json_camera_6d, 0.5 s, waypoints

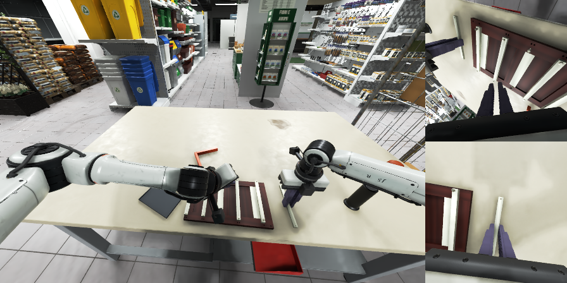R 289 236 546, 0 79 61, 100 4 -6, 12. L 64 155 536, 41 26 87, -78 59 19, 11. Base. Head 4 38. Camera 535, 0 -79 -61
{"right": {"position": [0.289, 0.236, 0.546], "rotation": [0.073, -0.613, 0.787, 0.997, 0.044, -0.059], "gripper": 0.012}, "left": {"position": [0.064, 0.155, 0.536], "rotation": [0.465, 0.764, -0.447, -0.784, 0.590, 0.192], "gripper": 0.011}, "base": [0.000, 0.000, 0.000], "head": [0.071, 0.662]}

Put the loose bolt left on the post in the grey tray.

{"right": {"position": [0.289, 0.238, 0.548], "rotation": [0.074, -0.612, 0.787, 0.997, 0.045, -0.058], "gripper": 0.000}, "left": {"position": [0.042, 0.145, 0.572], "rotation": [-0.009, 0.968, -0.252, -0.979, 0.043, 0.201], "gripper": 0.011}, "base": [0.000, 0.000, 0.000], "head": [0.069, 0.662]}
